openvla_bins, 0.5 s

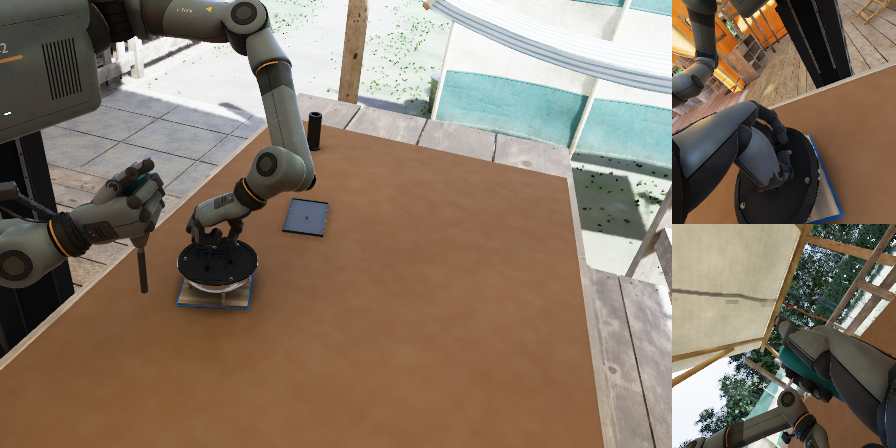R -258 -79 791, 47 -69 54, 86 21 -47, 0, tips 69 94 78, 24 36 85, 6 25 70, -12 22 62. L -242 42 1066, -18 80 57, 97 5 24, 3, tips 17 -33 107, 25 -60 109, 6 -44 75, -13 -40 66. Base. Camera 1478, 10 -83 -55

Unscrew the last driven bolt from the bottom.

128 128 128 128 128 128 0 128 128 128 128 128 128 128 128 128 128 128 128 127 128 128 119 187 168 8 128 128 128 128 128 128 128 128 128 128 128 128 128 128 128
